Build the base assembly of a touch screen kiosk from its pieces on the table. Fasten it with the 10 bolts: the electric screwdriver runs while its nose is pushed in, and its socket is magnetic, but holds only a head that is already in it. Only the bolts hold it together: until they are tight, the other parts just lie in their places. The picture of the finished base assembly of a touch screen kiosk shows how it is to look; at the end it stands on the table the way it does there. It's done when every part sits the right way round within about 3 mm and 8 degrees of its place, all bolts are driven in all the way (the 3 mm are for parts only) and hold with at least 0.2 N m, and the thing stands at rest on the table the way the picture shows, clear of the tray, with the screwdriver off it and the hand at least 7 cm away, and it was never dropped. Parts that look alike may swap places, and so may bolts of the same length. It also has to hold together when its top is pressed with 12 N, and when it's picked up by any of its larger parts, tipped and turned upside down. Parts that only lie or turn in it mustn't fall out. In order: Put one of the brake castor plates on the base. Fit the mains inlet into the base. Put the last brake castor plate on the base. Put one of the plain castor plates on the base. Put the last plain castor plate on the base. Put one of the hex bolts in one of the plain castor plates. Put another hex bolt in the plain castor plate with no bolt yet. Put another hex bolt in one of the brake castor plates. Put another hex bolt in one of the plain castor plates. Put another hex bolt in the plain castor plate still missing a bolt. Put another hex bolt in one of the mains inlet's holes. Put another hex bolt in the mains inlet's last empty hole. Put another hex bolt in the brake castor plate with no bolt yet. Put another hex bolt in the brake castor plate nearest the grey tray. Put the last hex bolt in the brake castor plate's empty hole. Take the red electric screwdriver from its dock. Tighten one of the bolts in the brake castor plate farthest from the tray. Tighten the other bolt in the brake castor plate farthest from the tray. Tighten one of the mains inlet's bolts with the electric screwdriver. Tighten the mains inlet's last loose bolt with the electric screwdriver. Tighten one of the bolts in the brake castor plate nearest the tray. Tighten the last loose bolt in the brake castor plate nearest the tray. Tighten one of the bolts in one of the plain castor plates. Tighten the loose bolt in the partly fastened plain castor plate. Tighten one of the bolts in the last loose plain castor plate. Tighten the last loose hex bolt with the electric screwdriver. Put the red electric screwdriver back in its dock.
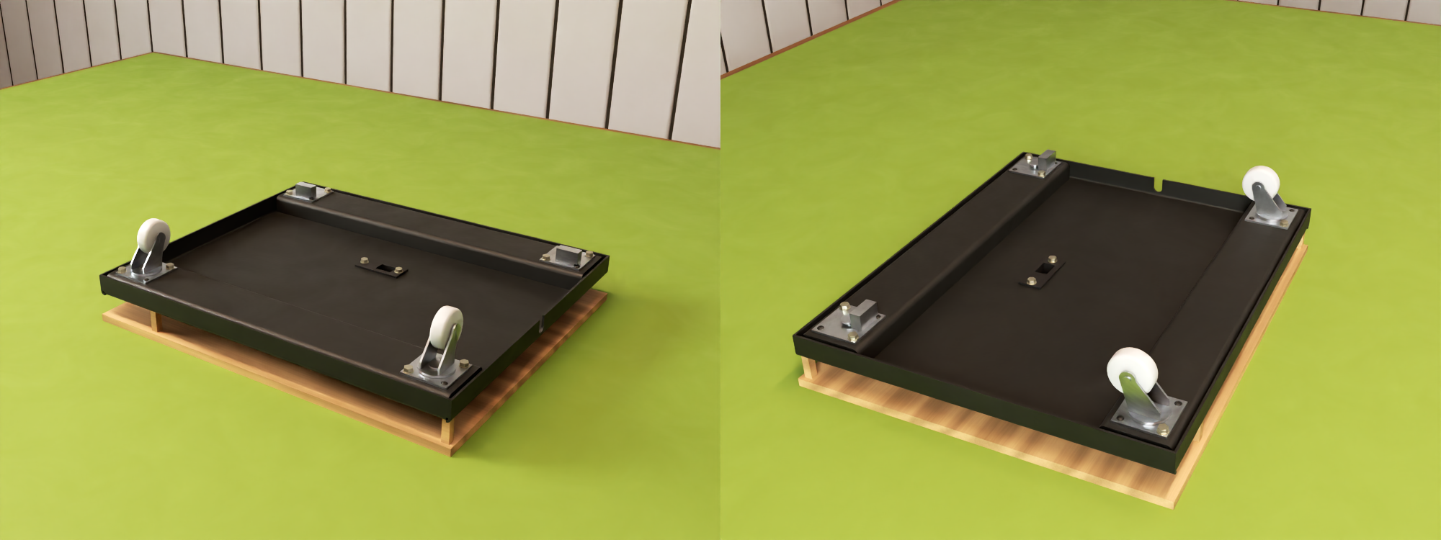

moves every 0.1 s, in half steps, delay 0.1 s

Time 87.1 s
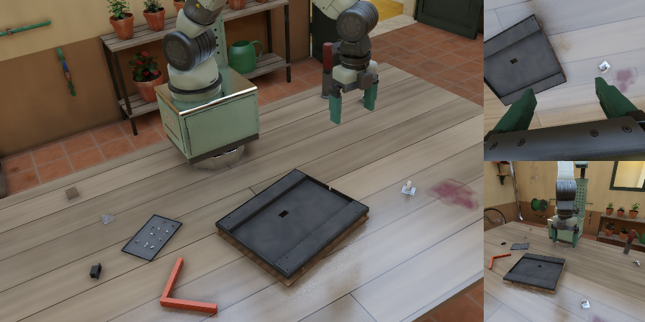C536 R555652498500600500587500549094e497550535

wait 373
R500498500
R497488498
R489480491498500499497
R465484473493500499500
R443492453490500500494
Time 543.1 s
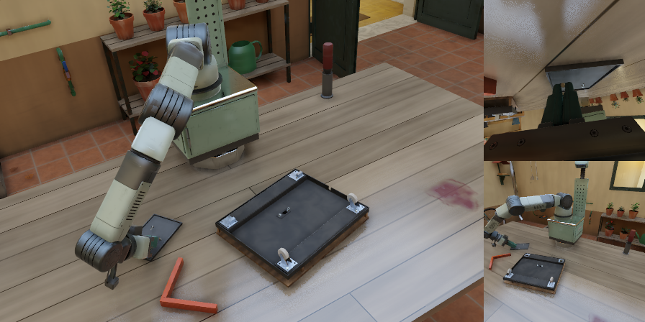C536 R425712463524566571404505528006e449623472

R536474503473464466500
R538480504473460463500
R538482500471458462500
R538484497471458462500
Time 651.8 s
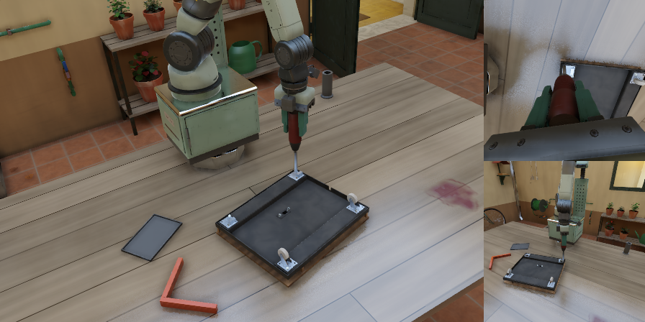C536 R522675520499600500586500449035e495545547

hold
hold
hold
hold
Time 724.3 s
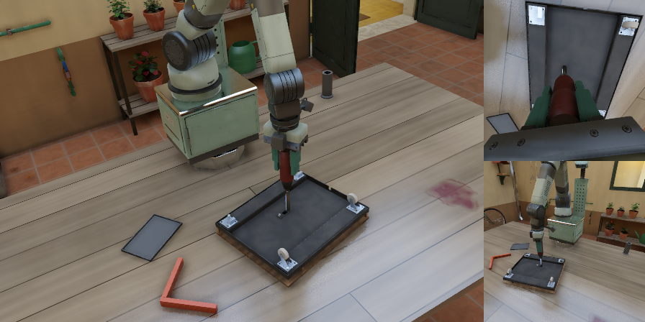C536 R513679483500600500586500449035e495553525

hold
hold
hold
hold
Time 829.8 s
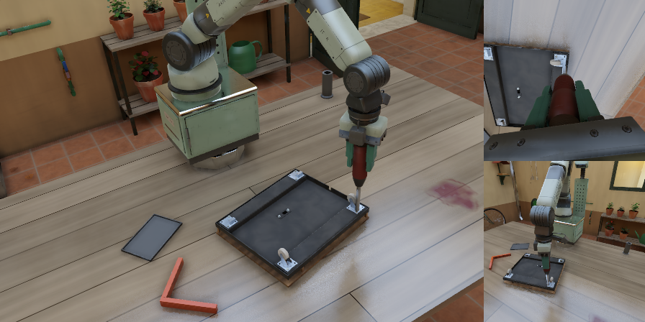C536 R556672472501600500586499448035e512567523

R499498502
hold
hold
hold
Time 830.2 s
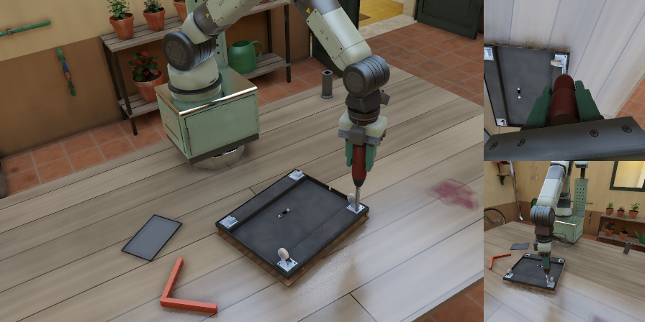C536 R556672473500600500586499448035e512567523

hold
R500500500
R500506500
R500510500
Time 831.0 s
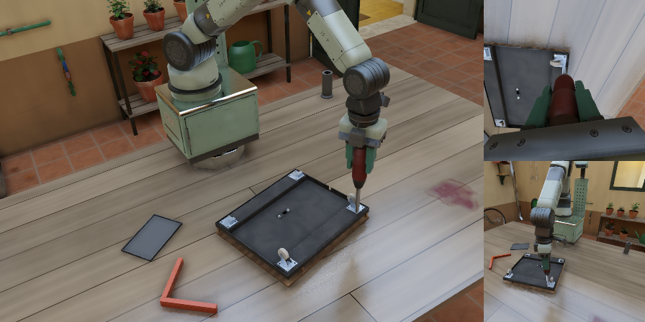C536 R556674472500600499586500448035e512568523

hold
R500510500
hold
hold
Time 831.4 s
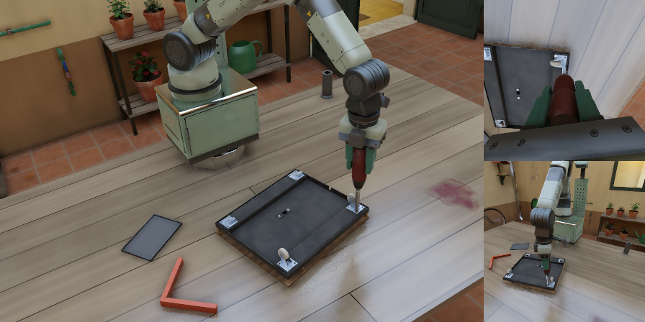C536 R556674472500600500586500448035e512568523

R499508502
hold
R499508502
R500508500
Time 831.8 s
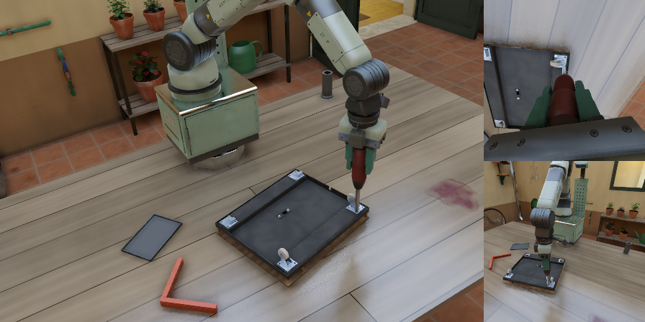C536 R556675473500600500586499448035e512568523

R500510500
hold
hold
hold
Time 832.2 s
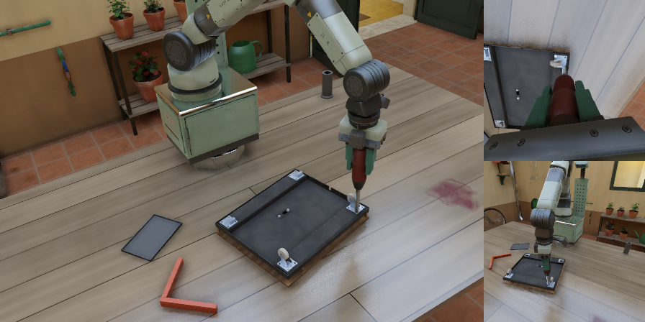C536 R556675472500600500586500448035e513569523

R499510502
hold
hold
hold
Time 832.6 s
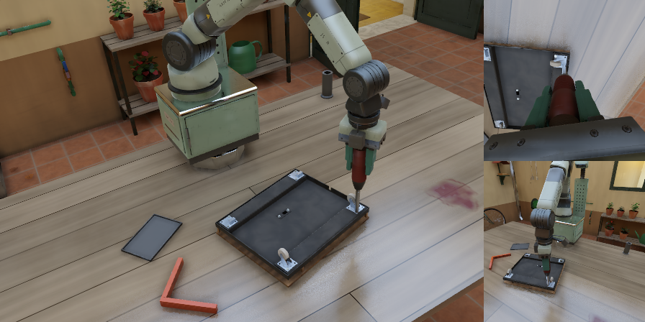C536 R556675472500600500586500448035e513569523

hold
R500510500
hold
hold
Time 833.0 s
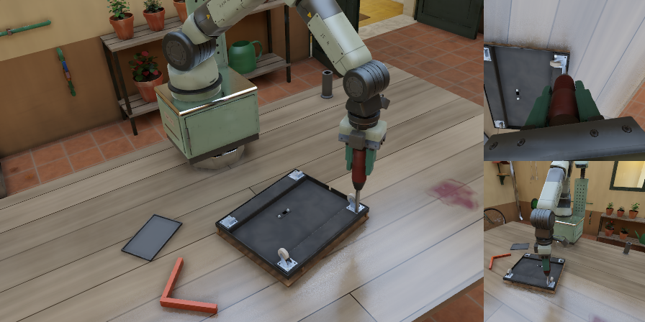C536 R556675472500600500586500448035e513569522

hold
R499510502
hold
hold
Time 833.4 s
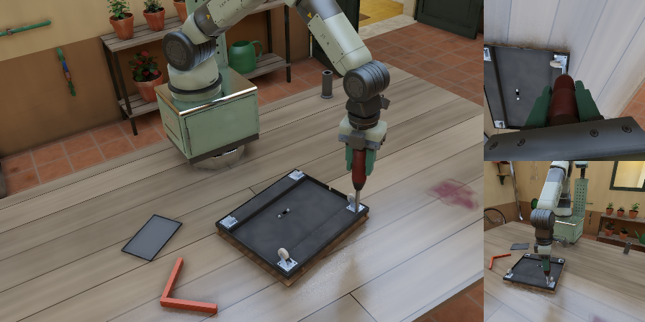C536 R556675472500600500586500448035e513569522

hold
hold
hold
R499510502500500500500
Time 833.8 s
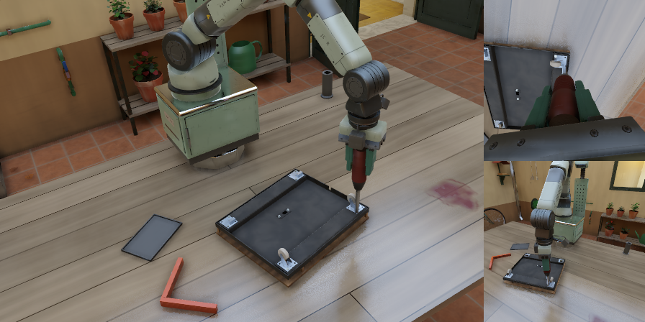C536 R556675472500600500586500448035e513569522

hold
hold
hold
hold
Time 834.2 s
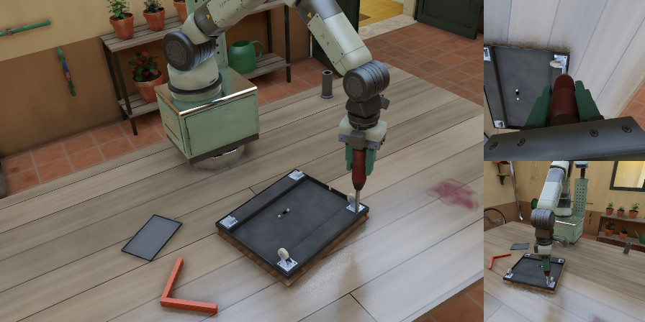C536 R556675472500600500586500449035e513569522

hold
hold
hold
hold
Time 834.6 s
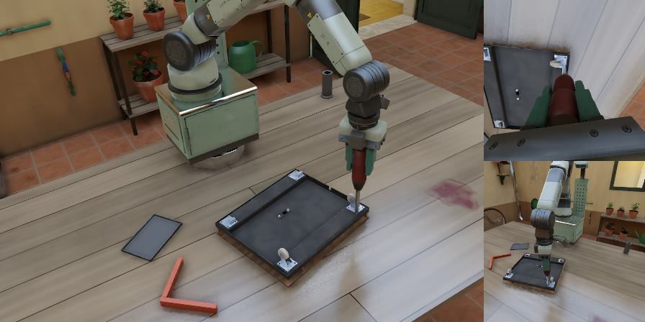C536 R556675472500600500586500449035e513569522

hold
hold
hold
hold
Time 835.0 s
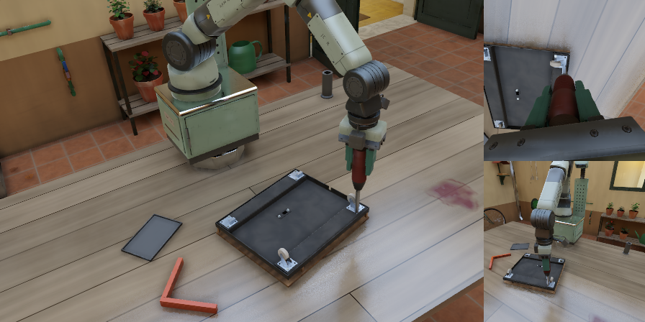C536 R556675472500600500586500449035e513569522

hold
hold
hold
hold
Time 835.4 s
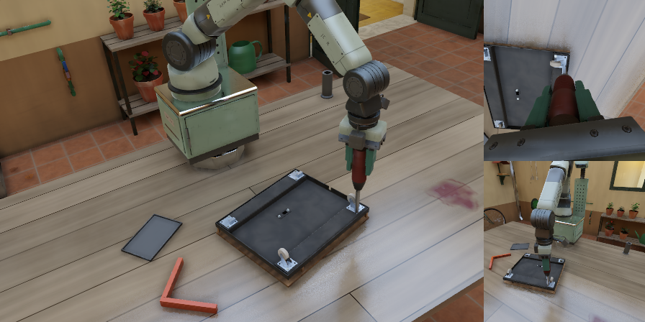C536 R556675472500600500586500449035e513569522

hold
hold
hold
hold
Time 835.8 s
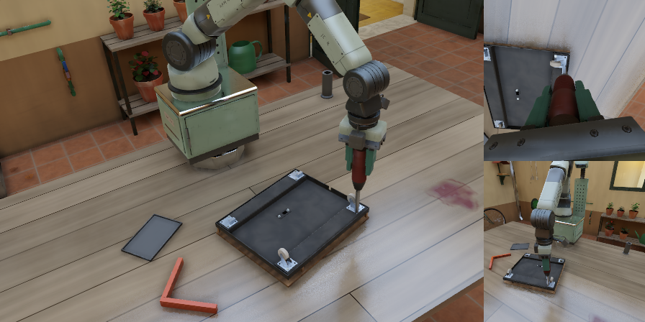C536 R556675472500600500586500449035e513569522

hold
hold
hold
hold
hold
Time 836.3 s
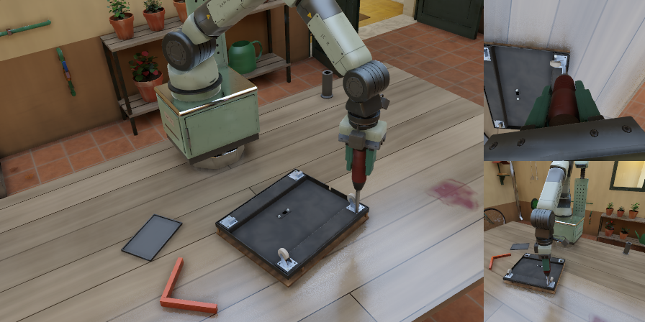C536 R556675472500600500586500449035e513569522

hold
hold
hold
hold
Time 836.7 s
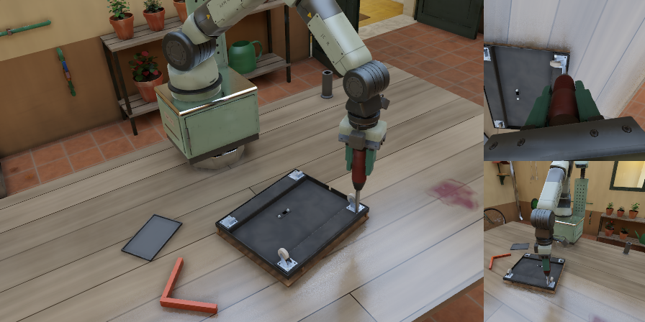C536 R556675472500600500586500449035e513569522

hold
hold
hold
hold
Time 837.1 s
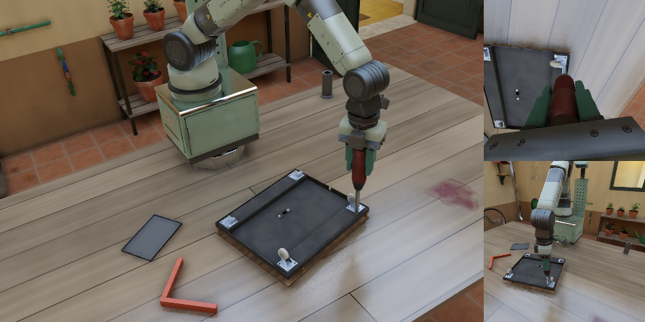C536 R556675472500600500586500449035e513569522

hold
hold
hold
hold
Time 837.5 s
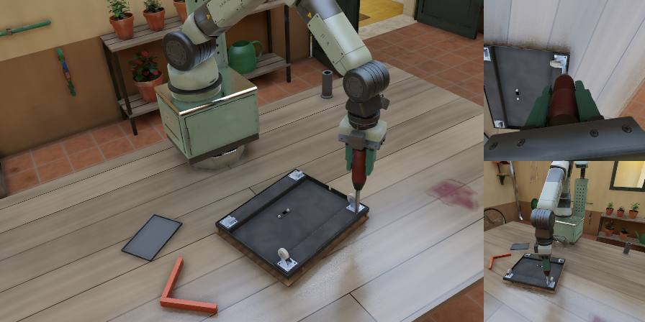C536 R556675472500600500586500449035e513569522

hold
hold
hold
hold
hold
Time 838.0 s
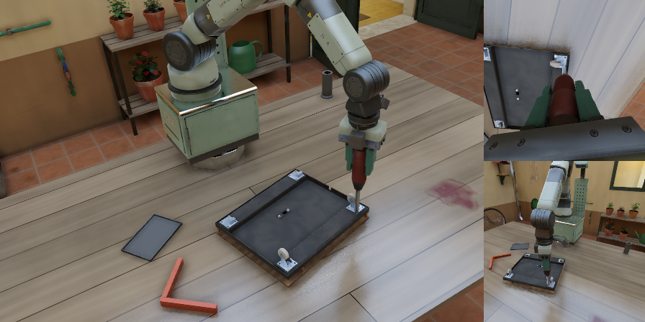C536 R556675472500600500586500449035e513569522

hold
hold
hold
hold
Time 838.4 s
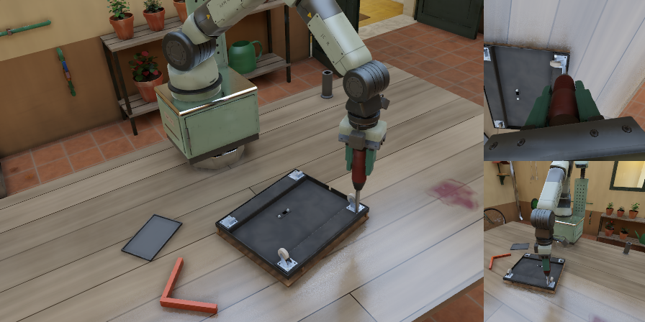C536 R556675472500600500586500449035e513569522

hold
hold
hold
hold
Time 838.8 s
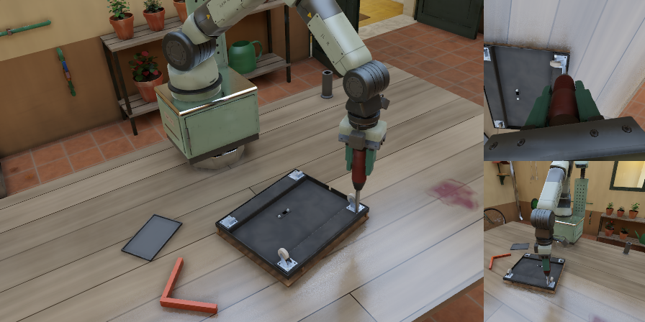C536 R556675472500600500586500449035e513569522

hold
R499502502
R500488503
R499472502
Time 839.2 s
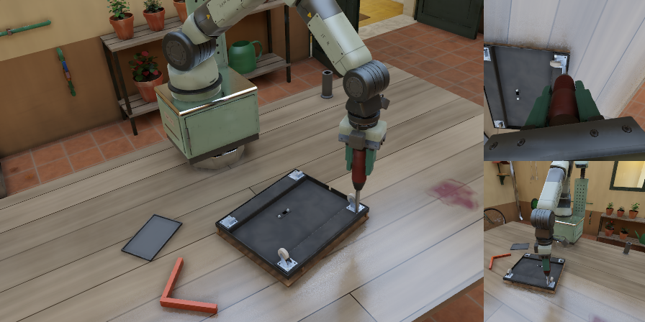C536 R556675473500600500586500449035e512568523

R497458500
R500444503
R504442511499500502500
R511462531496500505500
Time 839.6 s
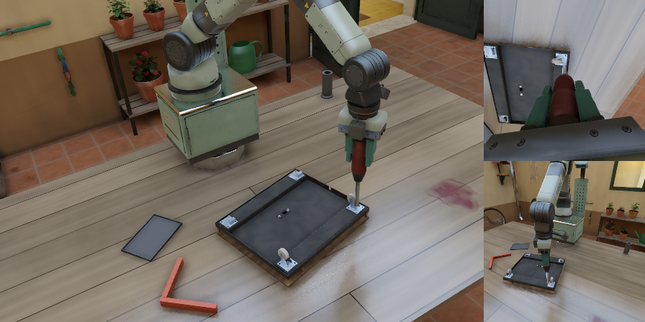C536 R556666473500600500586500449035e510563526

R513486551494500508500
R509508550494500508500
R507510531496500505500
R502508514
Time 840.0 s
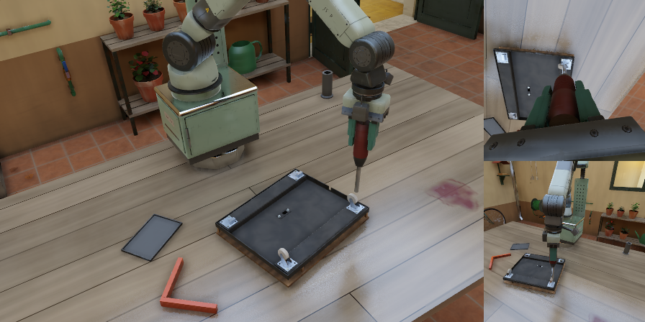C536 R558664482495600496586502448035e512562533

hold
hold
hold
hold
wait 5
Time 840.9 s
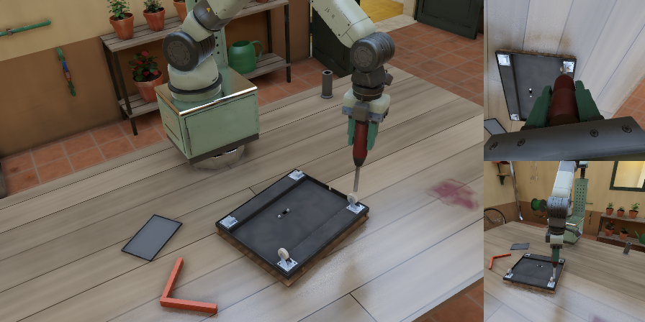C536 R558665483495600496586502449035e512562533

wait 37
R500504503
R504518508
R503528512
R503530512
R503526510
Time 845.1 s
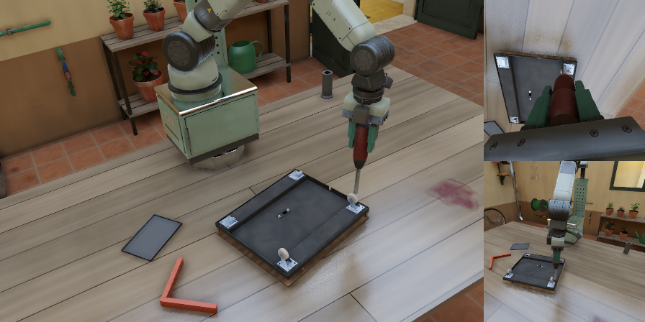C536 R559669485495600496586502449035e514564533

R502516507
R500508503
R500504500
R500504497
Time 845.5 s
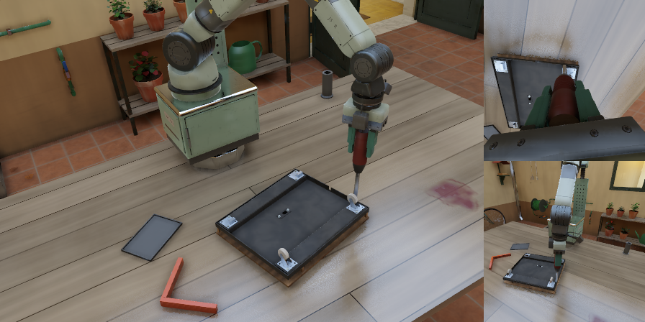C536 R559673486495600496586502449035e515565533

R498502496
R498500496
R498498496
R499498494
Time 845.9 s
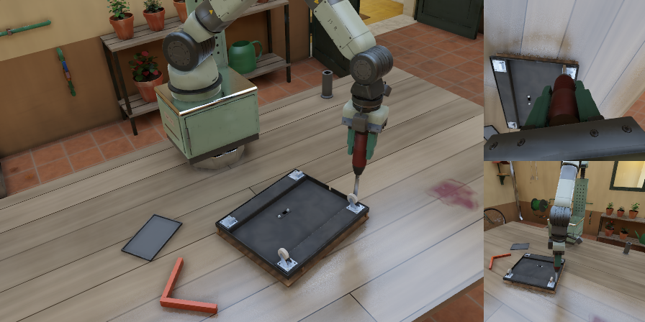C536 R559673485495600496586502449035e515565533

hold
R500498497
R500498497
R498496499
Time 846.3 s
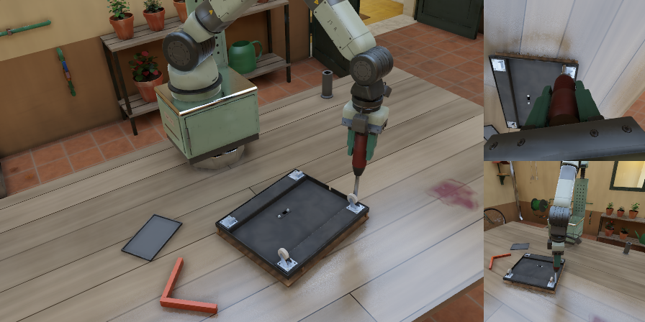C536 R559673485495600496586502449035e515565532

R500496503
R502494501
R502492501
R500490500
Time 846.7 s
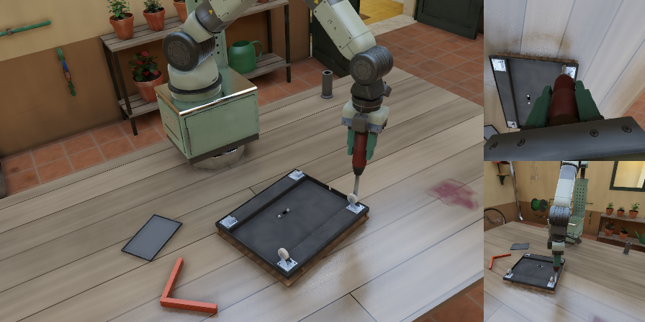C536 R559673485495600496586502449035e515565533

hold
hold
hold
hold
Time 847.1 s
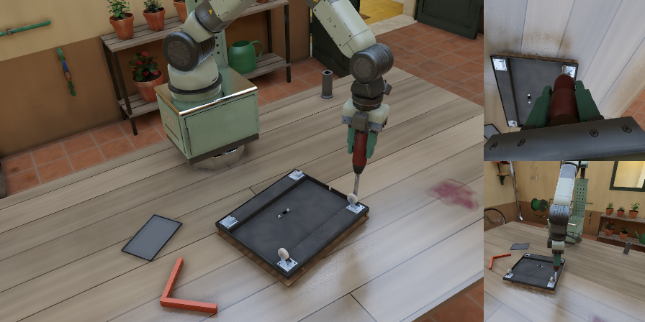C536 R559672485495600496586502449035e515565533

hold
hold
hold
hold
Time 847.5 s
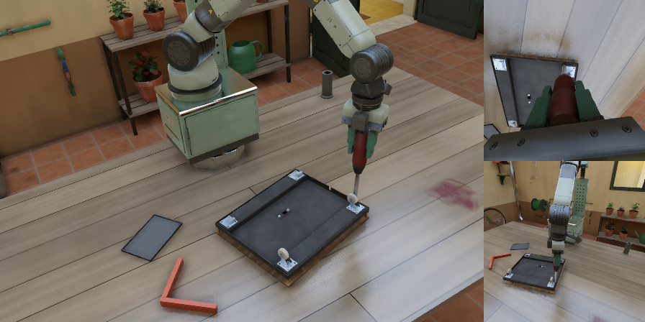C536 R559672485495600496586502449035e515565533

hold
hold
hold
hold
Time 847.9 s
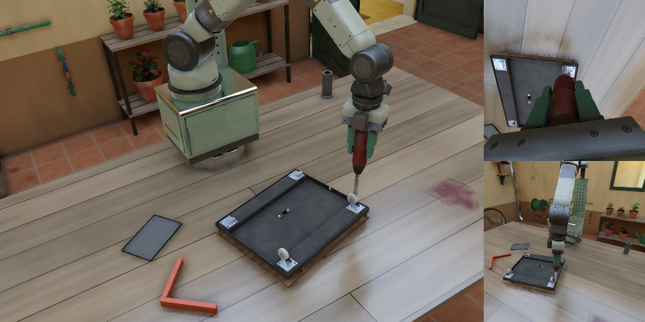C536 R559672485495600496586502449035e515565533

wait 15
R500496500
R500488500
R502478501
R502466501
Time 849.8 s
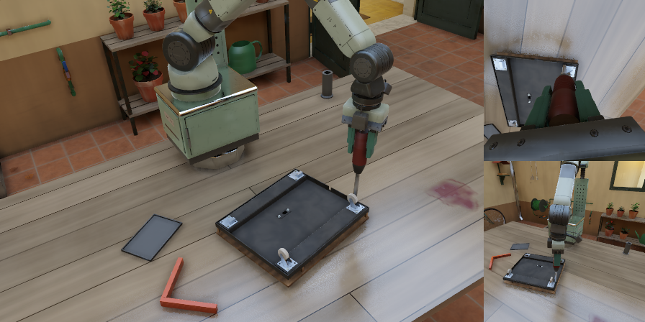C536 R559671485495600496586502449035e514564533

R500462500
R498468493498500499500
R496480492
R497490495
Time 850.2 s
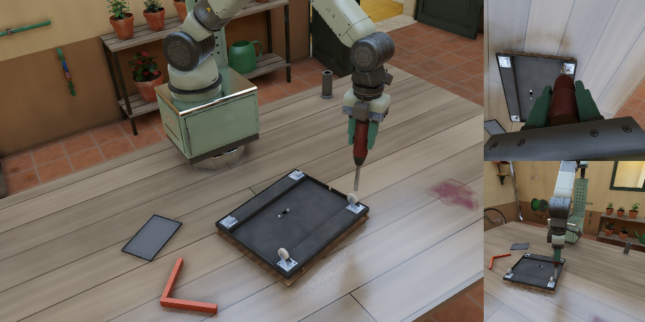C536 R559665484495600495586502449035e512561534

hold
hold
hold
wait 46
R500504500
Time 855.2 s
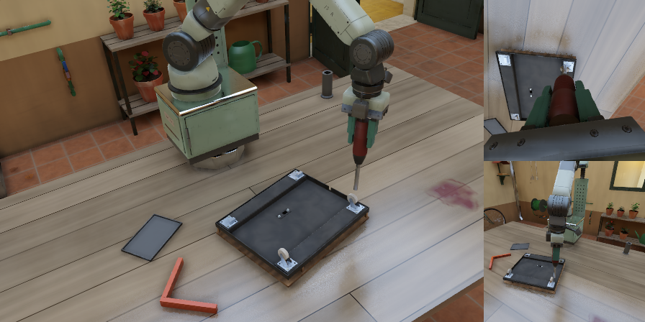C536 R558664484495600495586501449035e512561534

R500512500
R500522497
R500528497
R500528497
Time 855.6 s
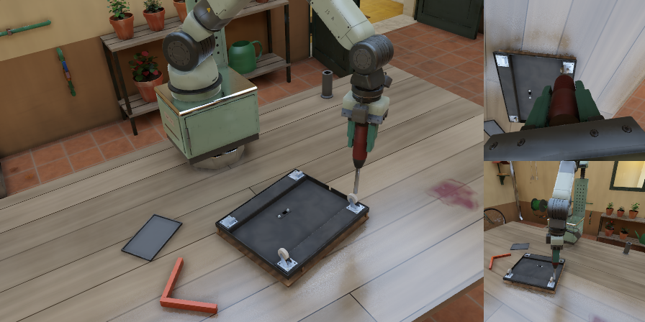C536 R558668483495600495586501449035e513563533

R500522497
R498514499
R500508500
hold
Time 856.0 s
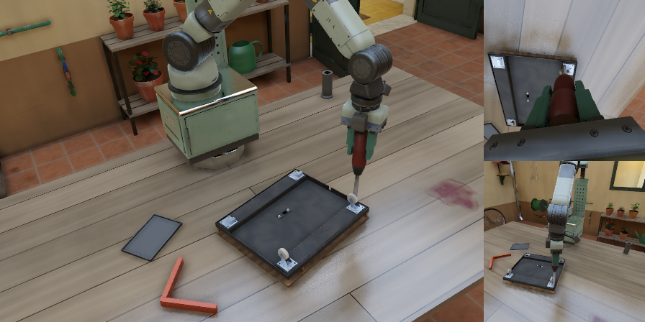C536 R558672483495600495586501449035e515565532

R500500500
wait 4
R500500500
R500506500
R500510500
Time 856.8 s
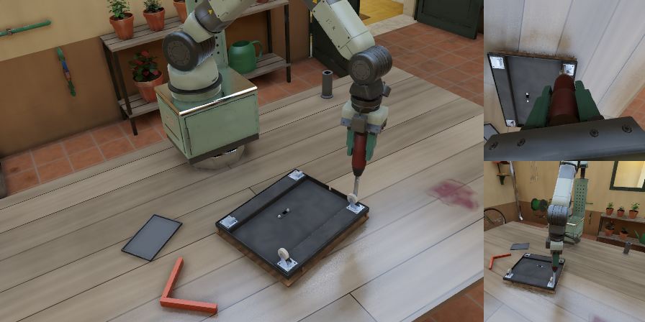C536 R558673483496600495586501449035e515565532

R500510500
R500512500
hold
hold
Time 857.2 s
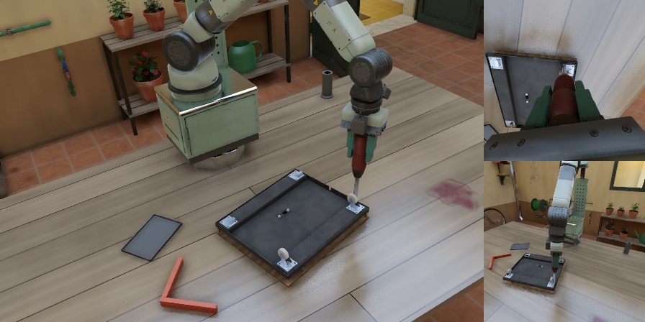C536 R558674483495600495586502449035e515566531

hold
R500508500
hold
R500508500
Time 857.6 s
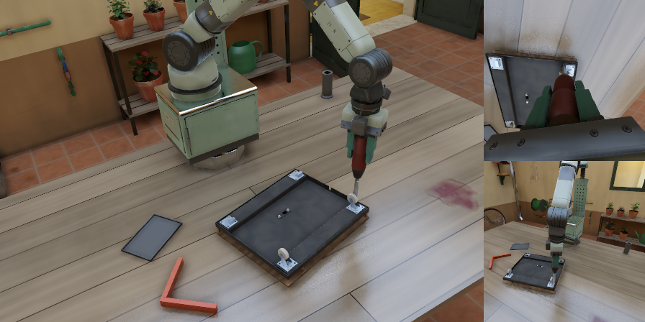C536 R558674483495600495586502449035e515566531

hold
R500508500
hold
R500508500
